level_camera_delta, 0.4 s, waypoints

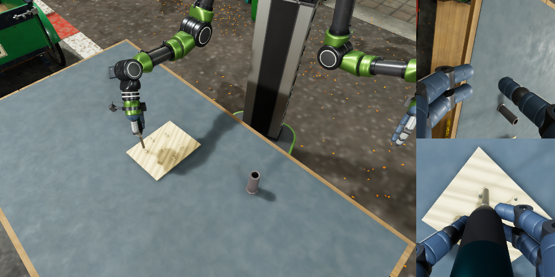R -268 852 731, 1 100 -2, -7 2 100, 21, tips 0 -21 145, 12 17 146, -12 15 146. L 611 735 584, -31 84 -45, -50 -55 -67, 26, tips 0 22 146, 12 -21 147, -12 -21 147. Base. Camera 992, 0 78 63, 100 0 0

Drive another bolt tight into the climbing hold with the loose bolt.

R500502500500500500485t500521492i500480491m500485494 L499500500500500500499t500499500i500501500m500500500 B500500500
